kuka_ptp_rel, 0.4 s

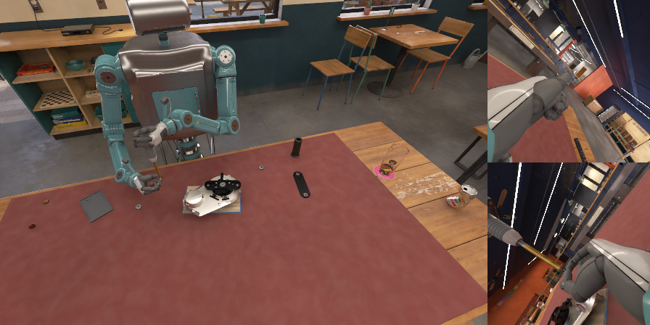R joints -2 19 -12 91 142 -39 -27, 440 -117 148, 13 96 25, 99 -14 2, 0, tips 18 40 106, 19 53 107, 6 45 63. L joints 33 -1 -50 113 5 -39 107, 437 -183 369, 2 -100 5, -100 -2 1, 0, tips 65 -95 79, 21 -35 68, 5 -33 65. Torso joints 314. Base. Camera 1103 17 850, -67 21 -71, 29 96 1

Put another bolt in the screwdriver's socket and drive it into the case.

R: PTP_REL {A1 7.69, A2 0.29, A3 -1.89, A4 -11.08, A5 0.94, A6 -14.73, A7 6.48}
L: PTP_REL {A1 0.04, A2 -0.02, A3 0.01, A4 0.05, A5 0.00, A6 -0.08, A7 0.00}
